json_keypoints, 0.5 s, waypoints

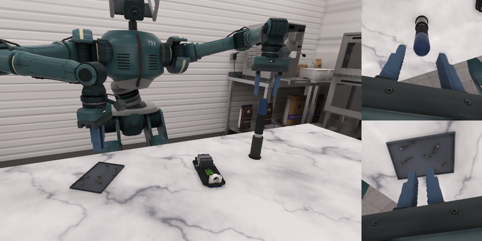R 448 -198 106, 0 0 -100, 86 -50 0, 14. L 513 362 256, 1 0 -100, -58 -81 0, 50. Base. Camera 1051 -213 373, -86 40 -31, 41 91 4
{"right": {"points": [447.3, -198.8, 225.9, 433.1, -189.7, 105.9, 462.7, -207.0, 106.0]}, "left": {"points": [512.5, 362.3, 376.1, 493.1, 333.4, 256.0, 533.8, 390.7, 256.2]}, "base": [0.0, 0.0, 0.000]}

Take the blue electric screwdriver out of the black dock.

{"right": {"points": [447.4, -198.9, 225.8, 433.1, -189.8, 105.8, 462.7, -207.0, 105.9]}, "left": {"points": [513.5, 361.8, 291.4, 495.8, 335.3, 171.3, 532.9, 387.7, 171.5]}, "base": [0.0, 0.1, 0.000]}
